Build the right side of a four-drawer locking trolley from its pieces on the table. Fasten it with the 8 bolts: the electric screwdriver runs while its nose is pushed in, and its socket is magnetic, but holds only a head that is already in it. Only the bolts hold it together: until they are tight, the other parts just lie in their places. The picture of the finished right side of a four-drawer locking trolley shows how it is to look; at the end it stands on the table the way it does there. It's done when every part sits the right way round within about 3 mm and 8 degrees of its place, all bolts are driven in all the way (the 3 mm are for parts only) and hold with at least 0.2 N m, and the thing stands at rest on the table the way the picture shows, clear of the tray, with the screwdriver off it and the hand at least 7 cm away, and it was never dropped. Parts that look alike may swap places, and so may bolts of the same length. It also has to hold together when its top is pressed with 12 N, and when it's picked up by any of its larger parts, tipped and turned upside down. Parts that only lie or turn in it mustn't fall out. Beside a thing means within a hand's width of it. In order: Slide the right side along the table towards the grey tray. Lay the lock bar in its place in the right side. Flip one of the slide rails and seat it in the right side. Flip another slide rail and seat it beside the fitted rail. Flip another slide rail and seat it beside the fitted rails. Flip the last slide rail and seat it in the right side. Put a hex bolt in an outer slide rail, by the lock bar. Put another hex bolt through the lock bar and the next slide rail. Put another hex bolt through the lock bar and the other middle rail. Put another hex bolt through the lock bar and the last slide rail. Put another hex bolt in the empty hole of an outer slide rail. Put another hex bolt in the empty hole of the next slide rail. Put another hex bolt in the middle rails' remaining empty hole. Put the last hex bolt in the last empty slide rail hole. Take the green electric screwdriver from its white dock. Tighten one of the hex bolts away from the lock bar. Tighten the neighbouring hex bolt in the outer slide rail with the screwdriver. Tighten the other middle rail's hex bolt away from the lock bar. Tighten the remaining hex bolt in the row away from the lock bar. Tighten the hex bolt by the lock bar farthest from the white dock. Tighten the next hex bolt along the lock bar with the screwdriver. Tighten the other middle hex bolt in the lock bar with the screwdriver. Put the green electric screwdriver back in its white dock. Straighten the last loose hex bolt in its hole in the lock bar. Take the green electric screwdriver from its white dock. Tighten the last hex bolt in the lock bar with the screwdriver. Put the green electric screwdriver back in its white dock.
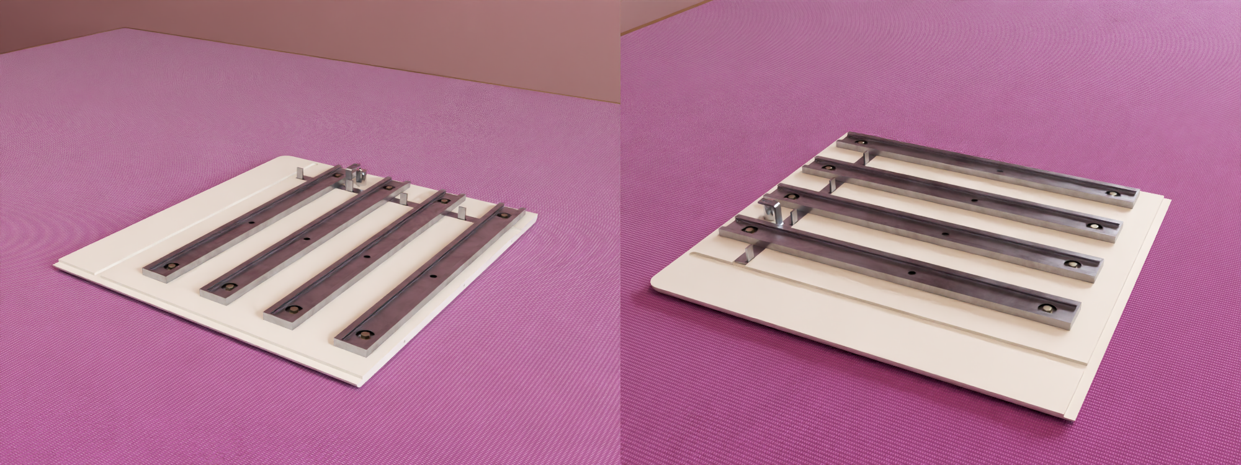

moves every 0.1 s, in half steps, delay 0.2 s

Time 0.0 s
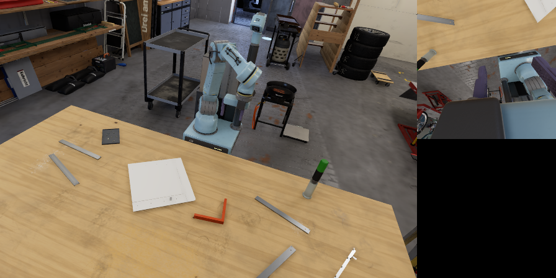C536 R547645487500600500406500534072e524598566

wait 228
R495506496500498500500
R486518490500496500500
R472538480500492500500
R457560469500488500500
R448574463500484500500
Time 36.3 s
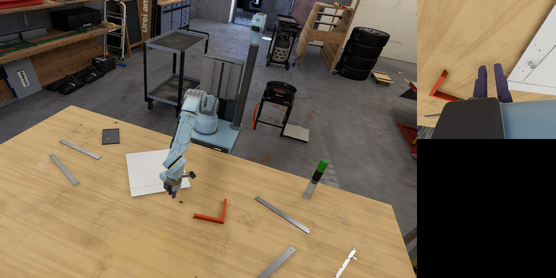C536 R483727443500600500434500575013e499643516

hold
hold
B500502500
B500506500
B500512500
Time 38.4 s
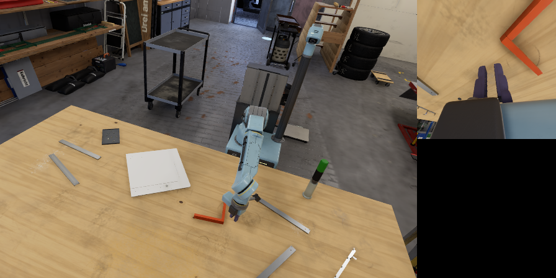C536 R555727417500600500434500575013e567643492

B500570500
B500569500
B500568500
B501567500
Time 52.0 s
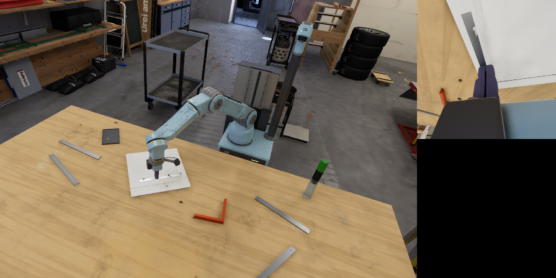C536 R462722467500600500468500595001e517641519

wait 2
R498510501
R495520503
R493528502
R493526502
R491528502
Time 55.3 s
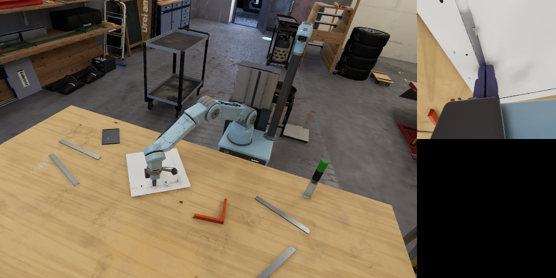C536 R459736468498600508468492594001e515650514

R501502498492500498500
R501502498492500498500
R502502499492500498500
R502502501492500498500
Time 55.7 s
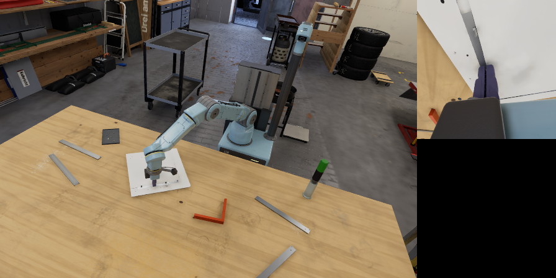C536 R459736468499600505468495595001e514649516

R500502500495500496500
hold
hold
hold
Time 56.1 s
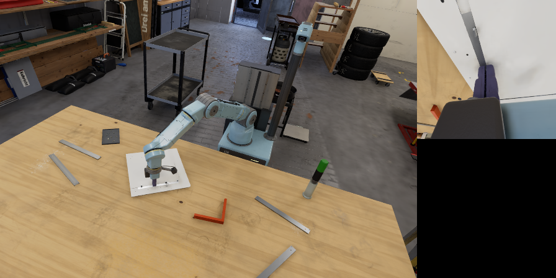C536 R459736468500600500468500595001e513649517

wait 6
R500500500500500500514
R500500500500500500504
hold
R500500500
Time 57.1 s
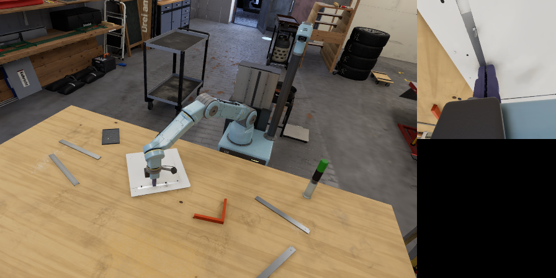C536 R459736468501600500468500595019e513649517

hold
R501494498
R501486498
R501468498
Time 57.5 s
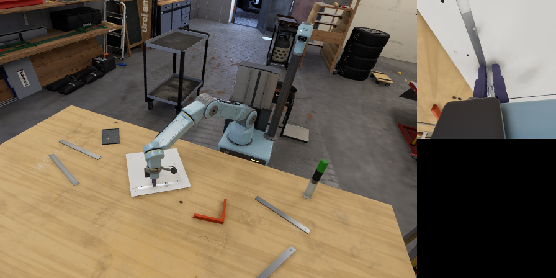C536 R459736468501600500468500595010e513648517

R498456499
R498456499
R500466500
R500482500
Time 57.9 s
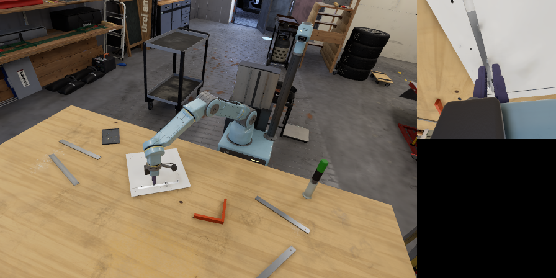C536 R459728467500600500468500595010e514645518

hold
hold
hold
hold
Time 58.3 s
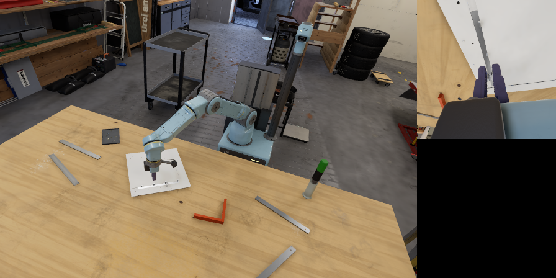C536 R459725467501600500468500595010e514644519

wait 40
R502498501500500500540
R513500499500494500500
R530500498500486500500
R555500497501476498500
R578500495501466498500
R593500495501460498500
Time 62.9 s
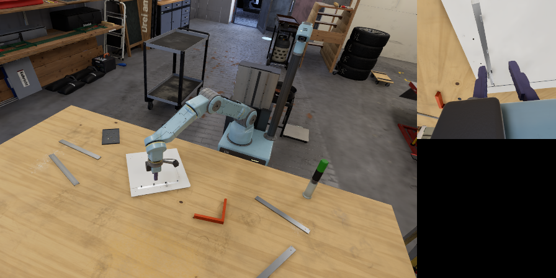C536 R463725467501600500461500592050e517640519

R599500494502458499500
R605500496503456497500
R607500495503456497500
R603502495502458499500
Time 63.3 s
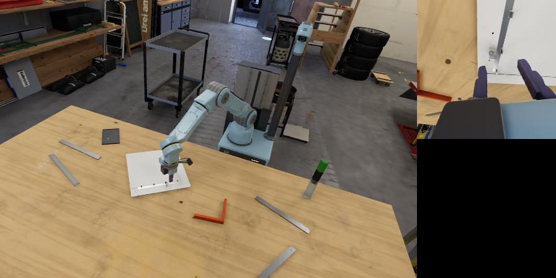C536 R484725466502600502435500576050e527630520

R601502495502458499500
R605502496503456497500
R602502497502456499500
R602502499502456499500
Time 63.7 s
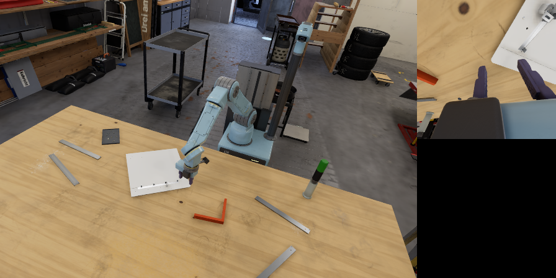C536 R507726465502600504414500551050e536623520

R598502500502456499500
R596504498504456499500
R597502496504458499500
R599502494504458499500e534494491
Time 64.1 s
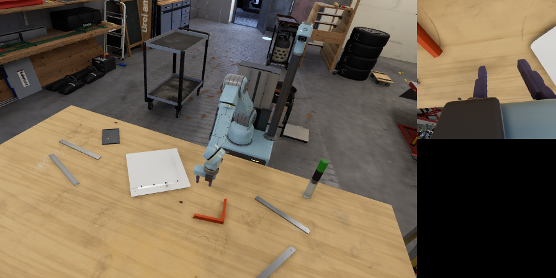C536 R529726465501600507402500519050e545620519

R601502495502456499500
R597504494502456501500
R600504492502458501500
R602504491504456501500
